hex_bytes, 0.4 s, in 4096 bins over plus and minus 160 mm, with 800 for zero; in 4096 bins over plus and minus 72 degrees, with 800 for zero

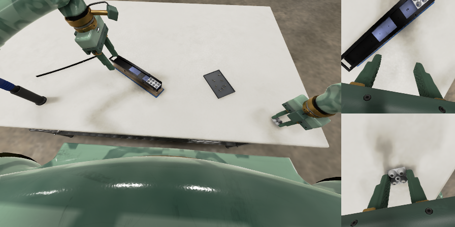R 463 462 148, -1 100 0, 44 0 -90, 30. L -222 329 346, 12 99 -1, 0 -1 -100, 59. Base. Camera 484, 0 93 36, 100 0 0

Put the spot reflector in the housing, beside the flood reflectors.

65B66A64F89A6F97D1C32C7F95481D75DAEC684845800800800
